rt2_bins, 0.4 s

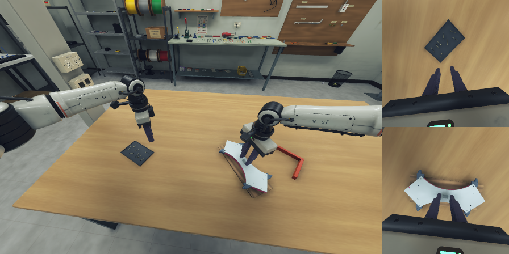R 466 -249 60, 0 0 -100, 94 35 0, 29. L 564 194 105, 0 -1 -100, 94 34 -1, 33. Base. Head 0 44. Camera 152 0 563, 72 0 -69, 0 -100 0

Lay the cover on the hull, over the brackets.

0 127 128 139 128 128 128 197 128 128 128 128 128 128 189 128 128 128 128 128
